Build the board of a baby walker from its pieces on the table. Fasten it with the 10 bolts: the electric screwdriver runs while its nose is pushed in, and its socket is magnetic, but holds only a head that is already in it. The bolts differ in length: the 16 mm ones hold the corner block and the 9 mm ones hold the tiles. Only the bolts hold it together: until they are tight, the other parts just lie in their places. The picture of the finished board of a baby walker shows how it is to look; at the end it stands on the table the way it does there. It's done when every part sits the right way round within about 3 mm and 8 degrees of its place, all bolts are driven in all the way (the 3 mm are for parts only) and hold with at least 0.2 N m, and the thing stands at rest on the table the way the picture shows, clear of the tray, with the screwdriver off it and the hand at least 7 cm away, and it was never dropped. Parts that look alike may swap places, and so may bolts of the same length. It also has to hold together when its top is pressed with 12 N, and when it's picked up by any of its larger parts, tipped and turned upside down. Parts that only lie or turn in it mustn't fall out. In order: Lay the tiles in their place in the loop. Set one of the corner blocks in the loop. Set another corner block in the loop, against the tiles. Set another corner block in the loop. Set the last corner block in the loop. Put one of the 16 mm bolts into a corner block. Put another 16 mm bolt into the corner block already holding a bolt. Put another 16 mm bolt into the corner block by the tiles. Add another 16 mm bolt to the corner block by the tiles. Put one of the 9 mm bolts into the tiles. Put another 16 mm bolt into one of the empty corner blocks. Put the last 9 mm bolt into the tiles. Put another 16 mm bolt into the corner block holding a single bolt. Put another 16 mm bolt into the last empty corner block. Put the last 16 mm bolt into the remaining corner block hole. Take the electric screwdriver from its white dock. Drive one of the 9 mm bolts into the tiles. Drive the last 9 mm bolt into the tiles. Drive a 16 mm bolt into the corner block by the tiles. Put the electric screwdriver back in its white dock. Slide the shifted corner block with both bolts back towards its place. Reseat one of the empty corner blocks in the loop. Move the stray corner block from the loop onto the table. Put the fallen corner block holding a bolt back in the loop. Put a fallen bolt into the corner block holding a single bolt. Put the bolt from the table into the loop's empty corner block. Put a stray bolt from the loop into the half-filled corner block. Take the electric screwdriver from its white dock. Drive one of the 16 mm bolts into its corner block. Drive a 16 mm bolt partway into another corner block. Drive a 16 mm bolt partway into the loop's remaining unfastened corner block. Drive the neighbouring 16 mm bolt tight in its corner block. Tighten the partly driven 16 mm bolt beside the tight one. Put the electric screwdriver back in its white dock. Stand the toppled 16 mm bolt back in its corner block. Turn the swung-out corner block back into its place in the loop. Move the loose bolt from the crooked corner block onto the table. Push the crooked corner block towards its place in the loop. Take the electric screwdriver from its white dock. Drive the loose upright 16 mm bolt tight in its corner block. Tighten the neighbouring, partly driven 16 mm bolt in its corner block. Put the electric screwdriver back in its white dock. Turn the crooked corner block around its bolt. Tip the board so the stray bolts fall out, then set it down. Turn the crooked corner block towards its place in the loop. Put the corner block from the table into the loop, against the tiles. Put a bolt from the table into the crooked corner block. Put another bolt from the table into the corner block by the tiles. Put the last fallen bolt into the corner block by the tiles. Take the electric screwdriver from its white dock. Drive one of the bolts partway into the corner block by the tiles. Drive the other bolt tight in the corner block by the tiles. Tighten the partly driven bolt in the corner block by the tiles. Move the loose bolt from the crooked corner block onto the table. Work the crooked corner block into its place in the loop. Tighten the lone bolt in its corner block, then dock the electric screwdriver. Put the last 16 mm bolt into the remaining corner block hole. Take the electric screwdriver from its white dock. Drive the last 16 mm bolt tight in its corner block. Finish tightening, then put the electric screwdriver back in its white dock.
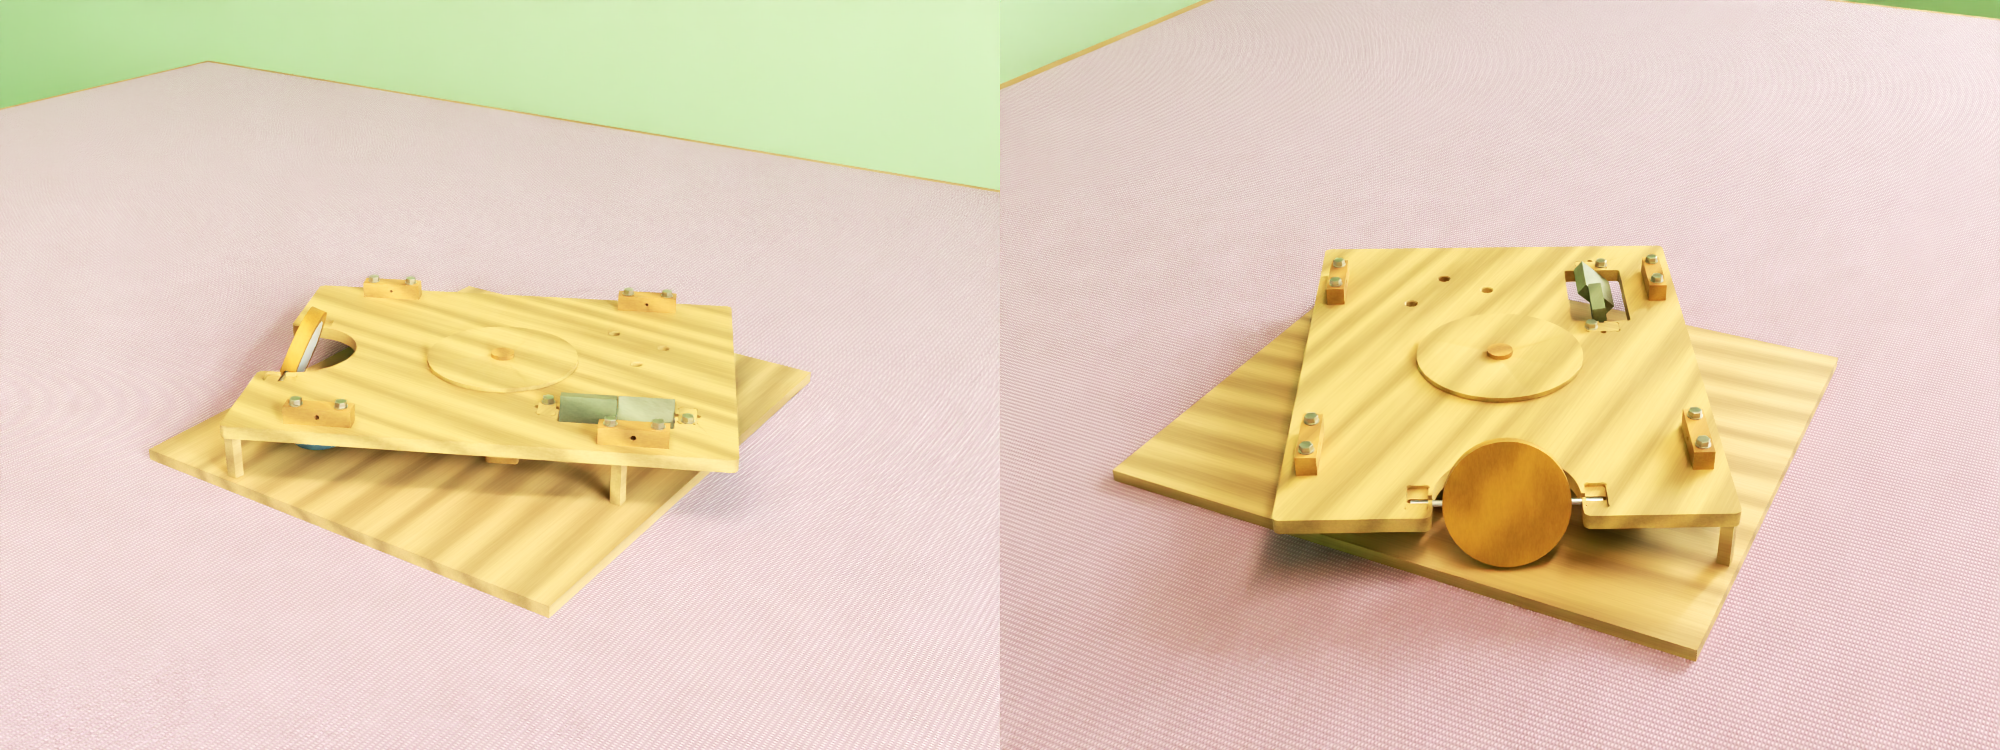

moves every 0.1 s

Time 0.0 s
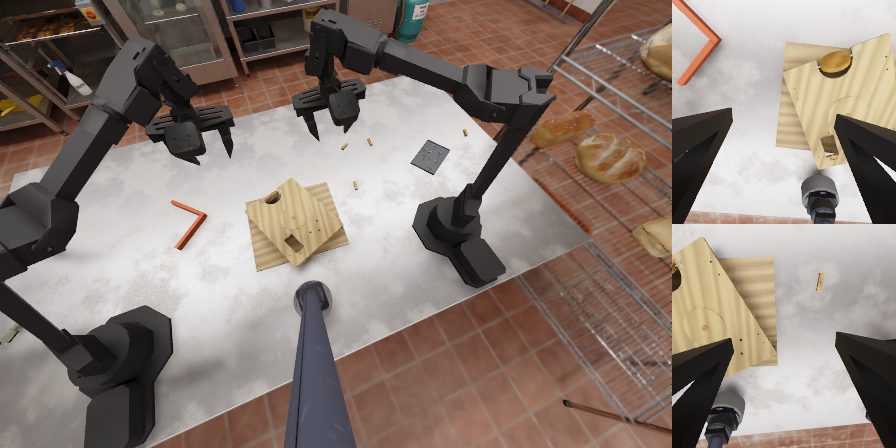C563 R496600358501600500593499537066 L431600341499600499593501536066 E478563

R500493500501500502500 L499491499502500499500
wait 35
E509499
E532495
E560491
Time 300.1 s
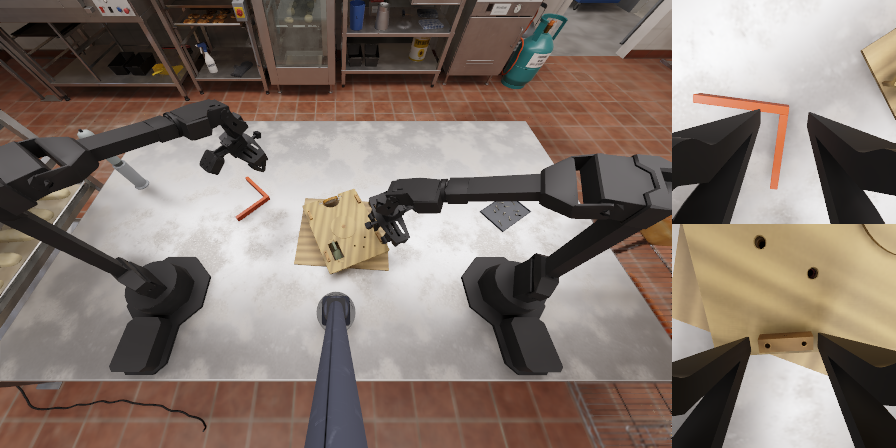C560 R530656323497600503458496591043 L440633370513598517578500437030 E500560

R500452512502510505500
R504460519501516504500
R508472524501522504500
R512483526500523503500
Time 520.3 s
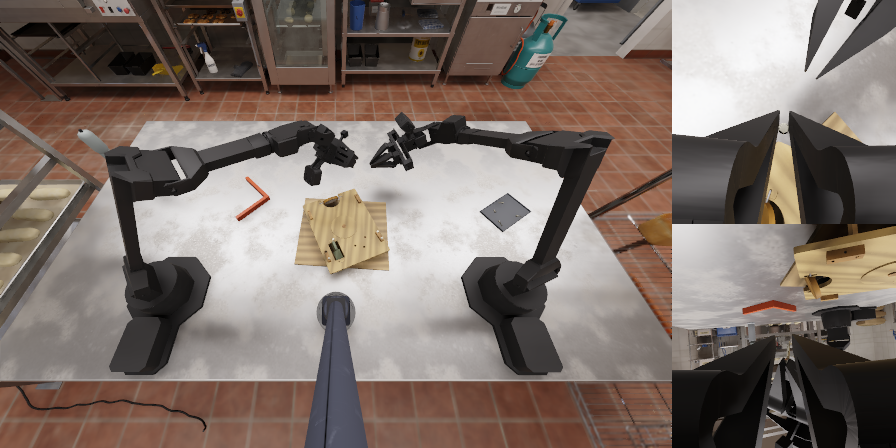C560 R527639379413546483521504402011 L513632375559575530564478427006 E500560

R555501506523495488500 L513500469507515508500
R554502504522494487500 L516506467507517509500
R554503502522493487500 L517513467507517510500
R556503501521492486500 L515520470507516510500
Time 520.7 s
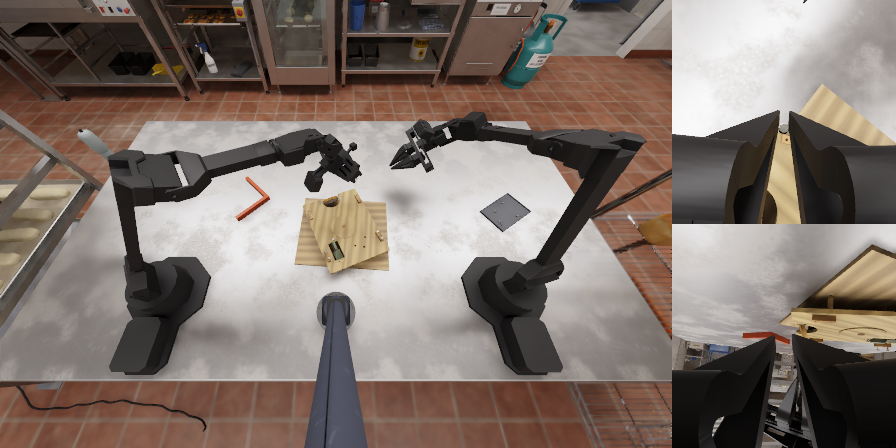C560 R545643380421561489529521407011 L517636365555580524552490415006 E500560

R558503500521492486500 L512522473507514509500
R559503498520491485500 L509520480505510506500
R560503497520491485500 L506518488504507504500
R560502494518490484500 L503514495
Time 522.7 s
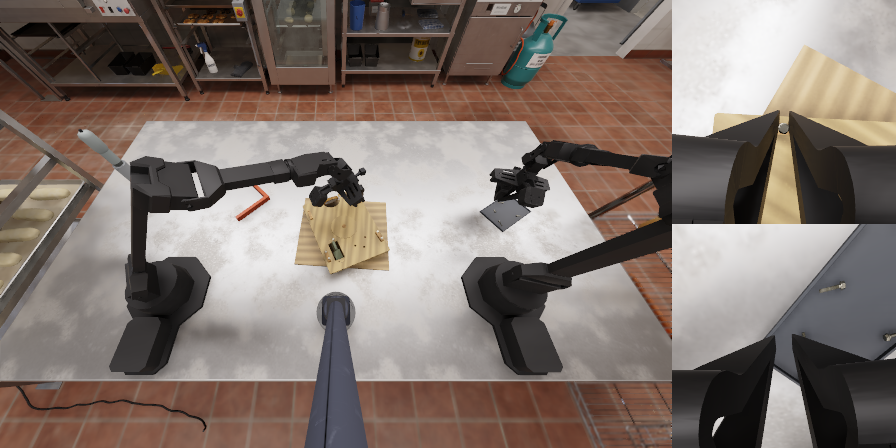C560 R634658357500600504598501478011 L520649357550584522540500408006 E500560

R510516495501496497500
R504512498
hold
hold
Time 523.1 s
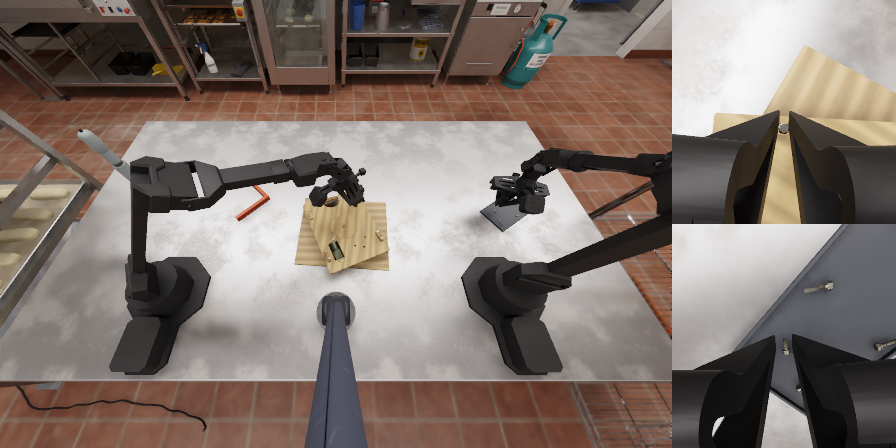C560 R636662355502600504598499482011 L520649357550584522540500408006 E500560

R501500500500500499500
hold
hold
hold
hold
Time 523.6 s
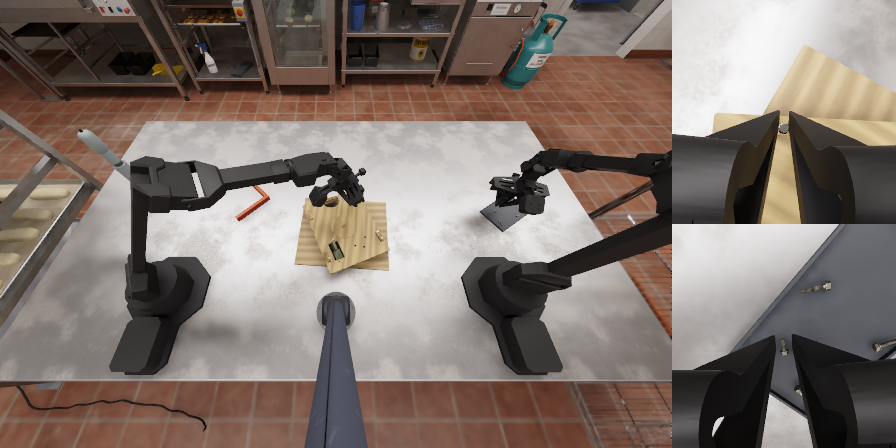C560 R636662355502600504598498481011 L520649357550584522540500408006 E500560

hold
hold
hold
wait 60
R500498503501498500500
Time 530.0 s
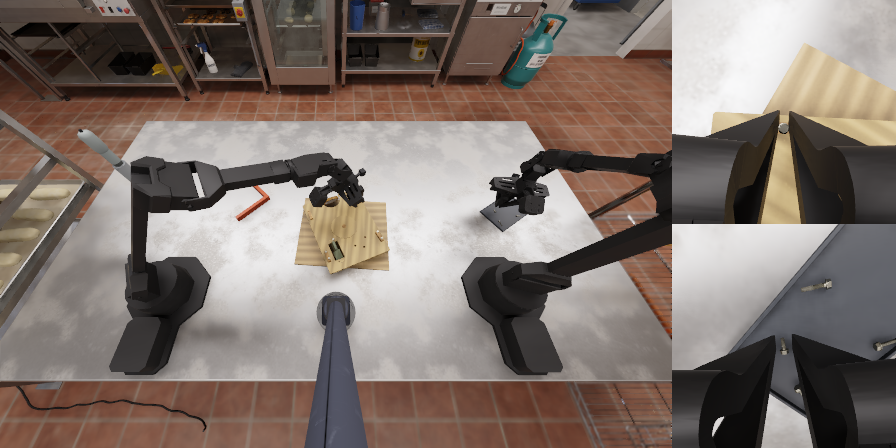C560 R636662355502600504598498482011 L520649357550584522540500408006 E500560

R499499504501494500500 L503494500
R499499505501491500500 L503495501
R498499506502490500500 L502497501
R499498507502491500500 L502498500
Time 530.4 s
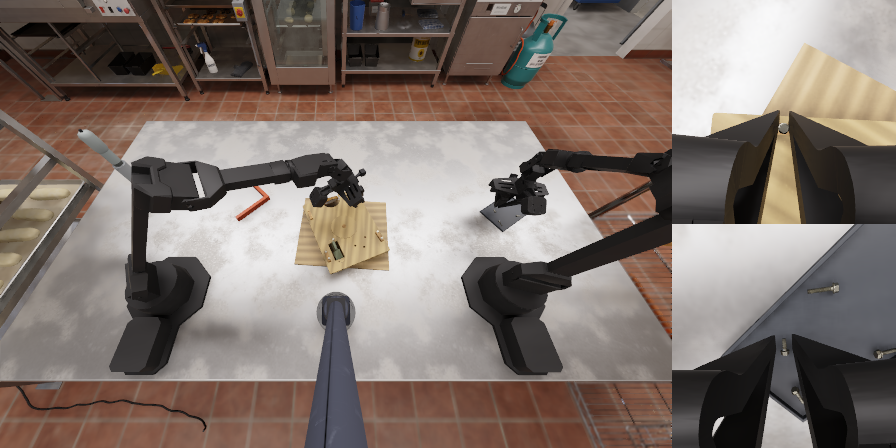C560 R636663355502600504600499491011 L520650357550584522540500408006 E500560

R500497508503494499500 L502498500
R501497506502496499500 L502498500
R500498504501498500500 L502498501
R500500501 L502498501
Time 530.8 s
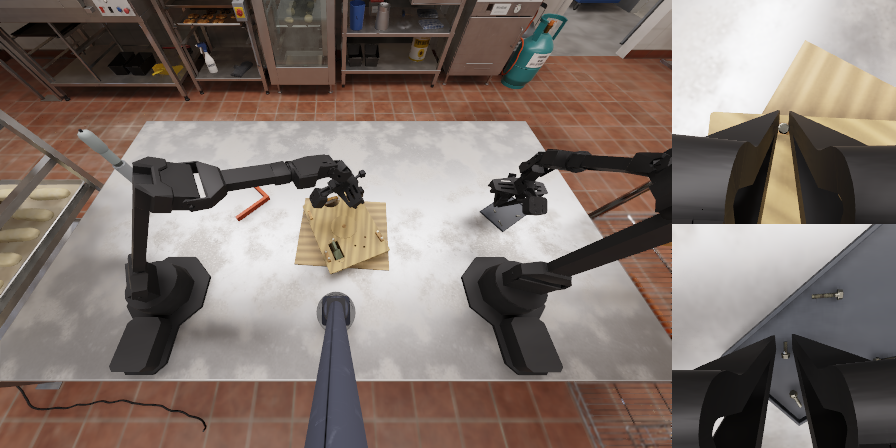C560 R635663356502600504600498495011 L520651357550584522540500408006 E500560

R500502501 L502498501
R500504501 L502497501500500498500
R500506501
R500506500
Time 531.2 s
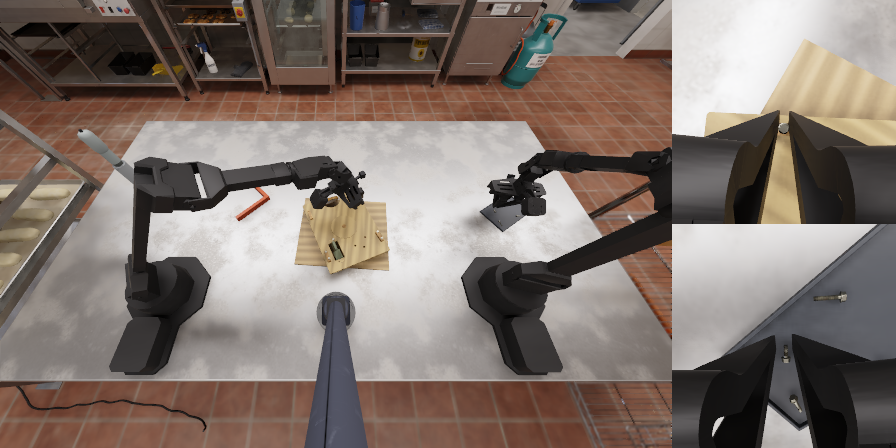C560 R635664356502600504600499496011 L520652357550584521540500408006 E500560

R500506501
R500505500
R500504500
R500504500
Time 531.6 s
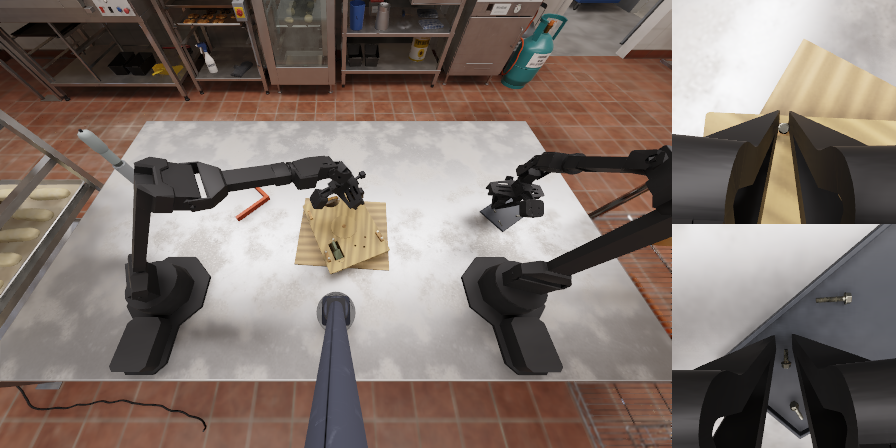C560 R635666356502600504600499496011 L520652357550584521540499408006 E500560

R501504501
hold
R500502501
R500502501500500500489
hold
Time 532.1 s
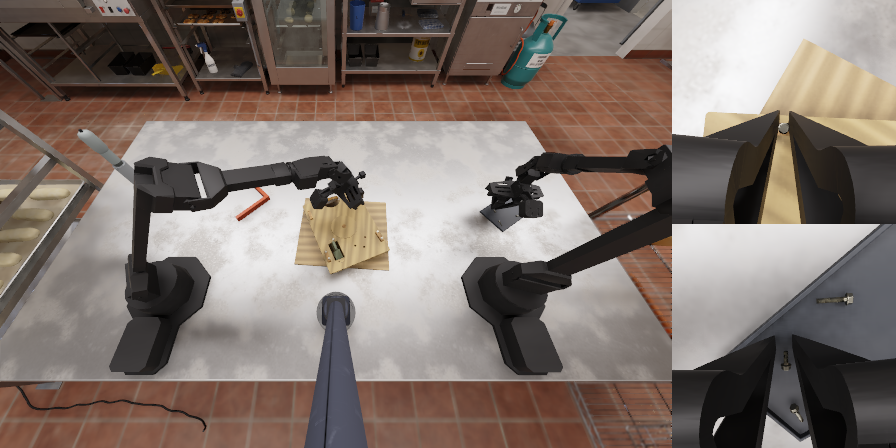C560 R636667356502600504600498496009 L520652357550584521540499408006 E500560

hold
hold
hold
hold
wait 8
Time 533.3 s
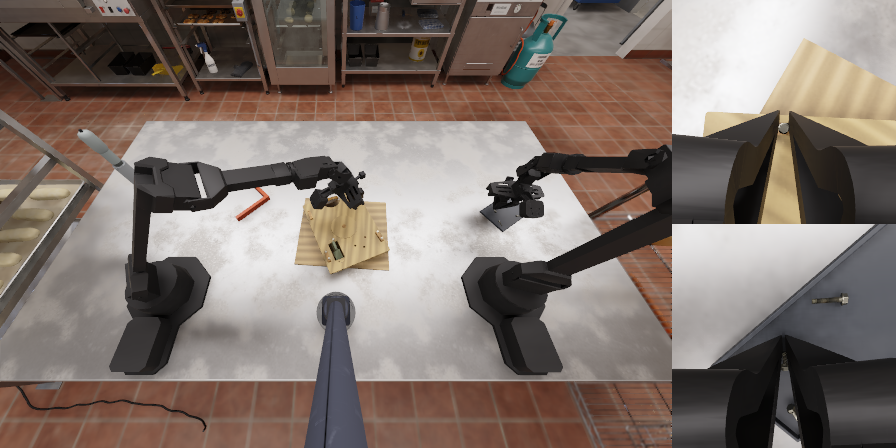C560 R636667356502600505600498495002 L520652357550584521540499408006 E500560

hold
R498500501
R500491504502500500500 L501494502
R501480506503500499500 L501495502
R502468506 L501496503
R503459508 L500496504
R502461507 L500497504
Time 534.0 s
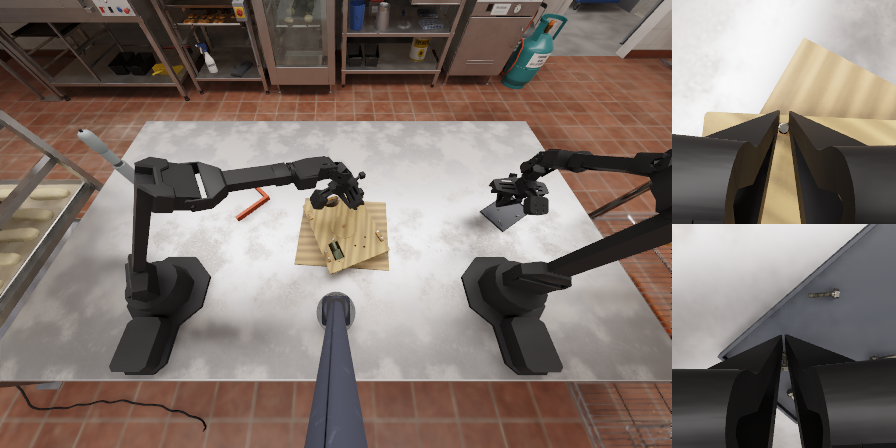C560 R636661355502600504600498495002 L520652357550584521540499408006 E500560

R502468506 L500497503
L501497502
L501497502
R502489506
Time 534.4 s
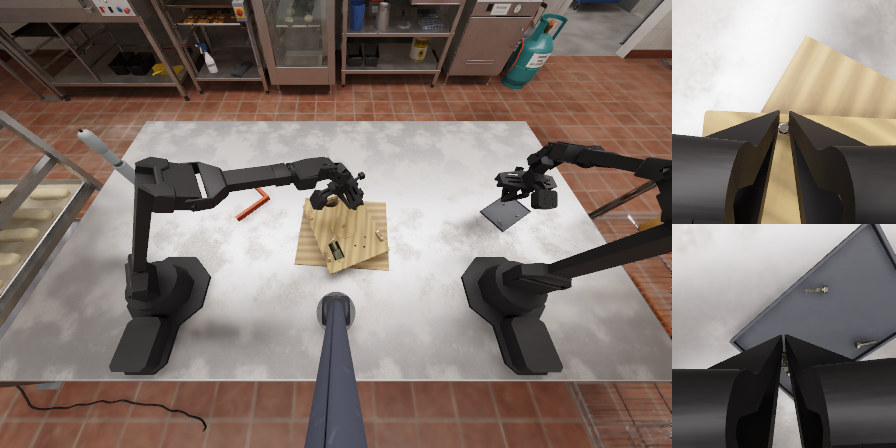C560 R636656355502600504600498495002 L520653357550584521540499408006 E500560

hold
R502490506
hold
R502490506
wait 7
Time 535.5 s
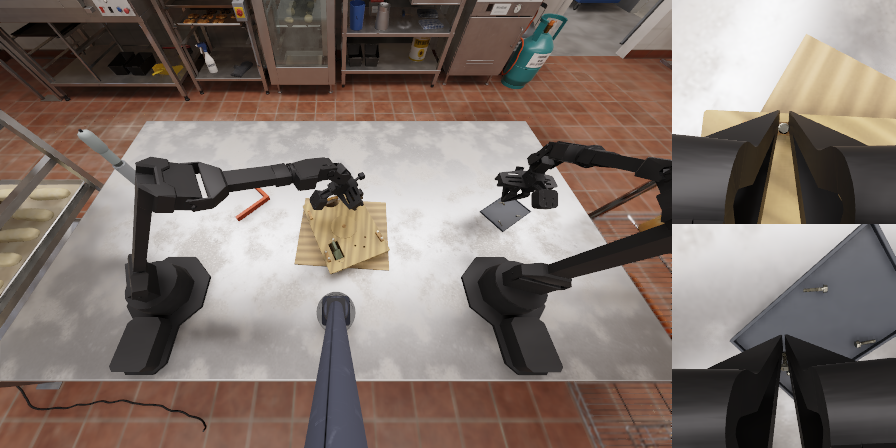C560 R636655355502600504600498495002 L520654357550584521540499408006 E500560

hold
hold
hold
hold
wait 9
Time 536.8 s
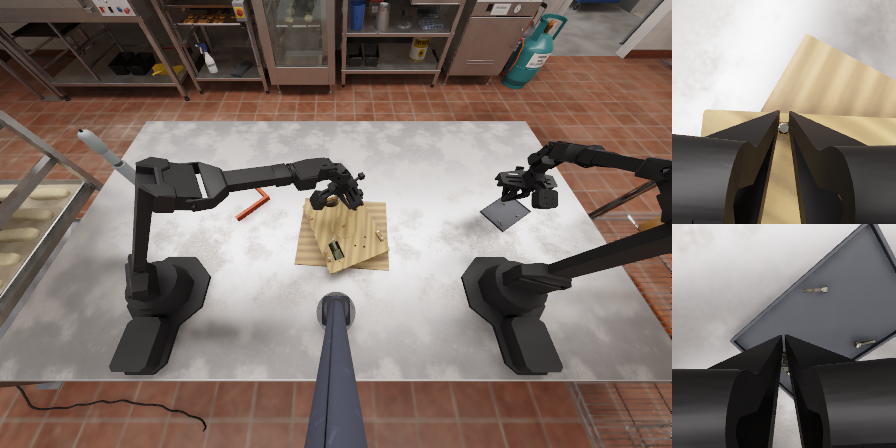C560 R636655356502600504600498495002 L520654357550584521540499408006 E500560

hold
hold
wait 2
R501491506 L502493502501500498515
R497493508503501500500 L503488502501500498505
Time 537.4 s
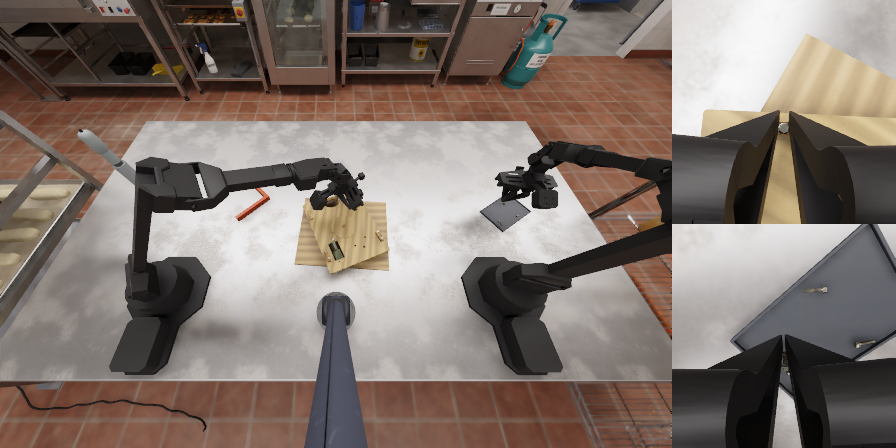C560 R636655356502600504600498495002 L520654357550584521540499408006 E500560

R491495512503502502500 L503483502502500497500
R480496519504505506500 L503482502
R469496526505507509500 L504481502
R458495532505509511500 L504472502502500496500
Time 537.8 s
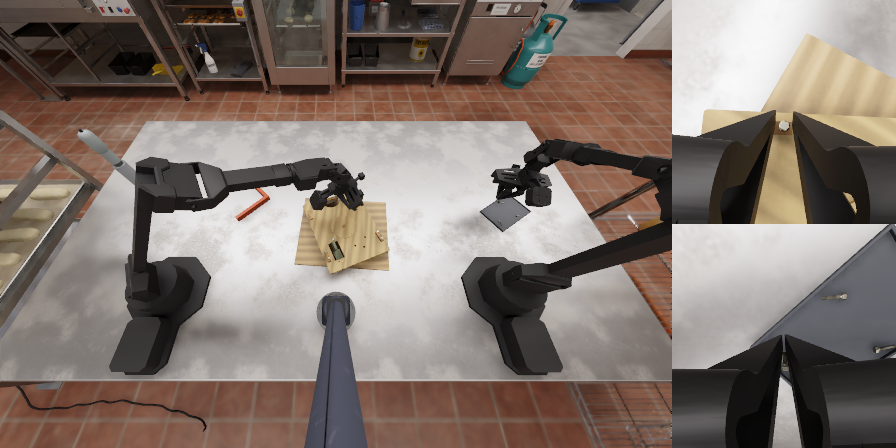C560 R631655359497600506599503490002 L520654357550584521540500408011 E500560

R450493535506510513500 L503462502502500495500
R444491536505510515500 L499452500502499495500
R441489535504510516500 L494443498503497496504
R440489532503510516500 L485436496503492498500
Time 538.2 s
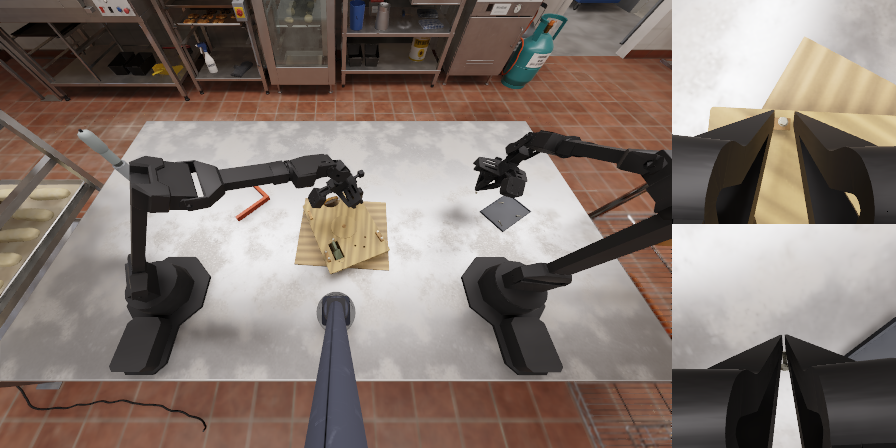C560 R614655368483598510596519479002 L518649356550584521541499409015 E500560

R438489529501510516500 L477436493503487501500
R436488525500510517500 L471438491504484502500
R435486523499510517500 L469440491505482502500
R433485520498510517500 L469443494506482501500
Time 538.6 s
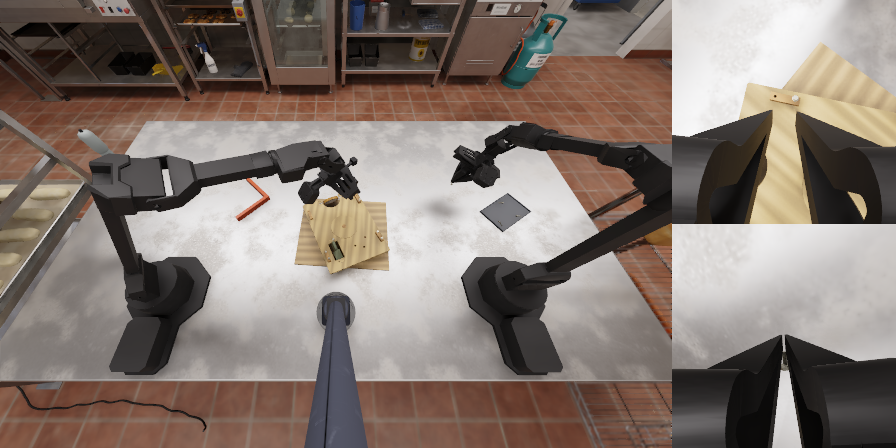C560 R595653375467594511588535468002 L510635354541586530556502417015 E500560

R432485517497510517500 L470447497507482500500
R431485513496509517500 L472453500508483499500
R431484511496509517500 L476460502508485498500
R431483509495509517500 L483476505506488498500
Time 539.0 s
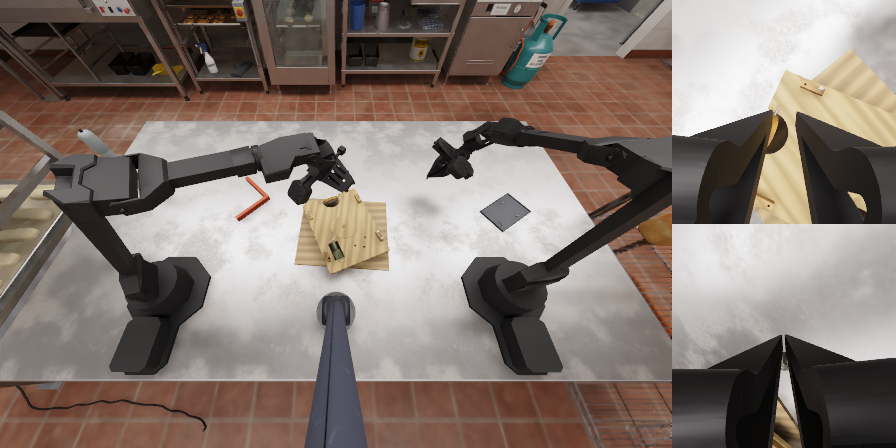C560 R573650378452587510577547456002 L502625354532585543572508431015 E500560

R432481506493509516500 L490491509505492499500
R432480504492508516500 L495499510503495499500
R432479502491507516500 L499502510
R432479499490507516500 L501502508
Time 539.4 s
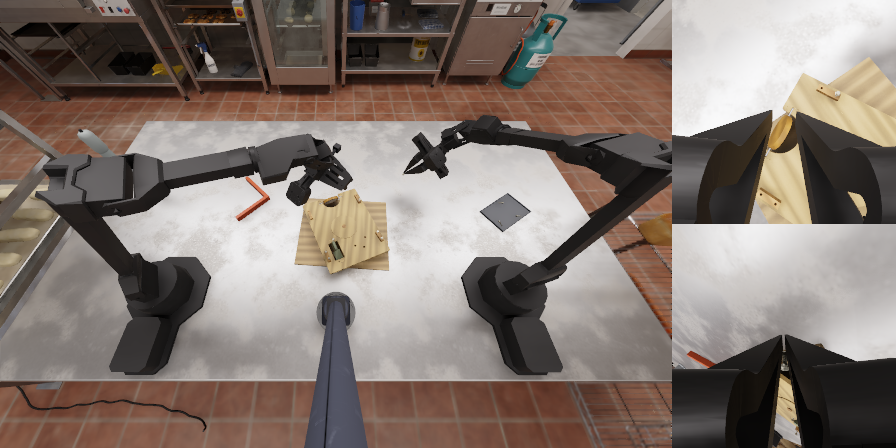C560 R552646378439579506563553444002 L499625356528583547577510437015 E500560

R432479495489507516500
R433479490488506516500
R433478487487506516500
R434477485487506516500
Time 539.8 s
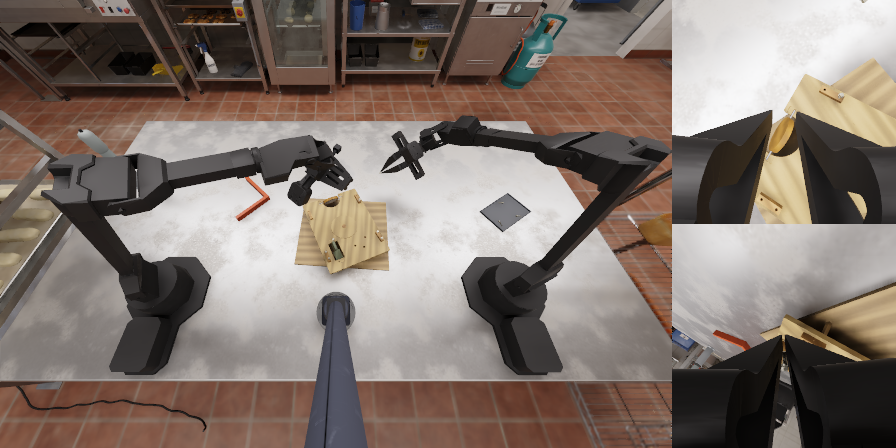C560 R532642374428569500550552431002 L499627357528584547577510437015 E500560

R436477484486506515500
R437476482485505514500
R439476480484505514500
R445476480485504513500
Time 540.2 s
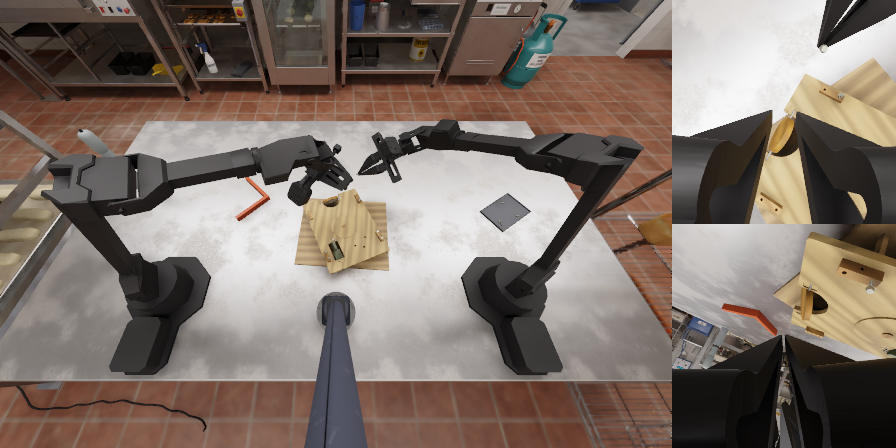C560 R513638367419558493539544419002 L499627357528584547577510437015 E500560

R453478481487503511500
R463480486490502509500
R473482491493502507500
R482485496
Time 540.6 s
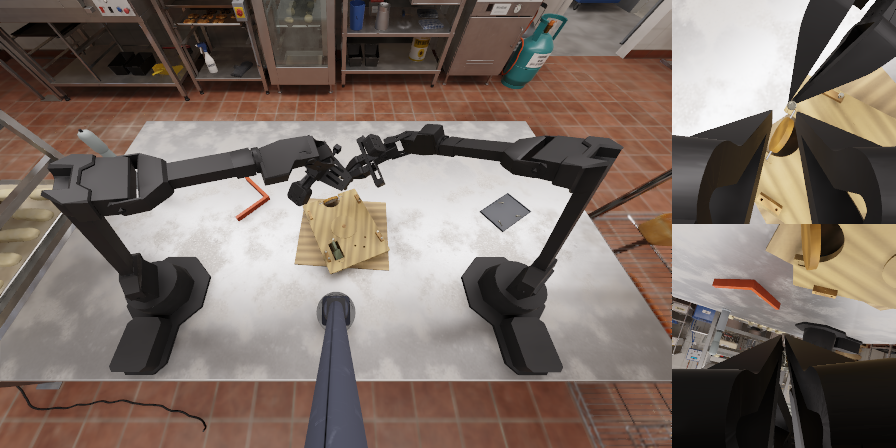C560 R500634361414549487533535413002 L499627357528584547577510437015 E500560

hold
hold
hold
hold
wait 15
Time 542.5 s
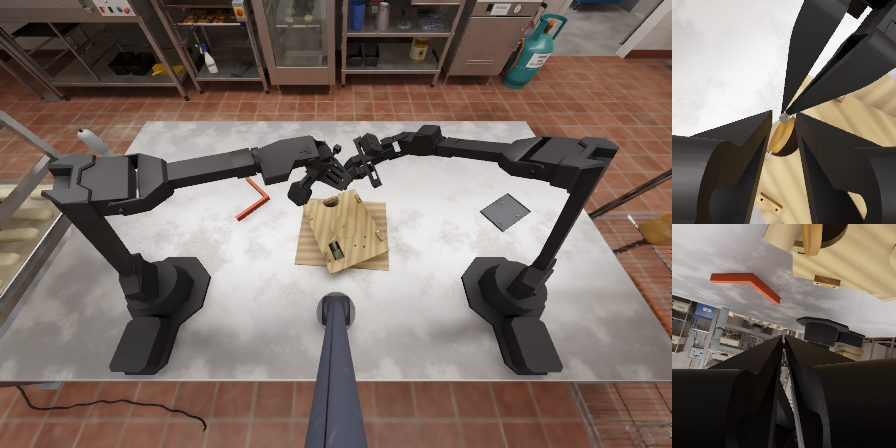C560 R498634360413548486532534412002 L499627357528584547577510437015 E500560

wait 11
L502494504
L503493505
L504493506
L504492507
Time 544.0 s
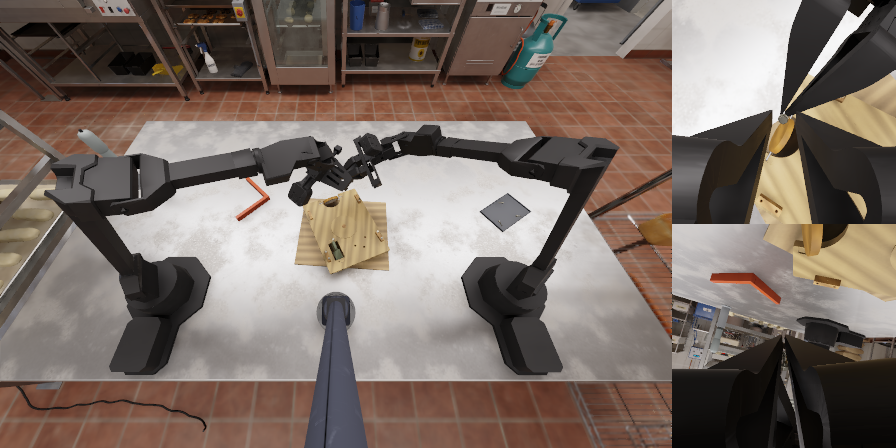C560 R498634360413548486532534412002 L500627357528584547577511437015 E500560

L504493506
L504494506
L504494505
L504493505
